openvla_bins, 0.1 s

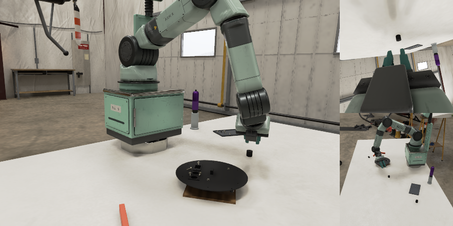R 279 86 829, 28 50 82, -93 -9 37, 22. Camera 1091, 2 -98 -19

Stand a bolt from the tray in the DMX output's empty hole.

136 126 145 119 126 131 60
